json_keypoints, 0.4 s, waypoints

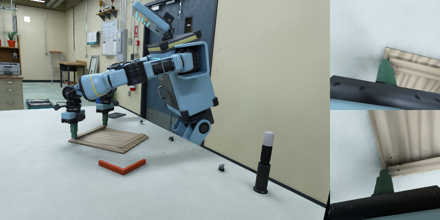R 457 52 38, 0 1 -100, 63 78 1, 0. L 618 246 38, -1 0 -100, -62 -78 1, 0. Base. Camera 575 1426 419, -32 -92 -20, -95 32 6
{"right": {"points": [456.6, 51.0, 158.2, 450.9, 44.1, 38.1, 463.4, 59.6, 38.3]}, "left": {"points": [619.4, 246.1, 158.1, 611.8, 238.1, 38.2, 624.3, 253.7, 38.0]}, "base": [0.0, 0.0, 0.000]}

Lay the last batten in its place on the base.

{"right": {"points": [460.4, 52.9, 158.1, 456.9, 48.6, 37.8, 469.6, 64.4, 38.6]}, "left": {"points": [617.3, 238.2, 154.0, 607.4, 227.3, 34.5, 620.0, 242.9, 33.7]}, "base": [0.1, -0.1, 0.000]}
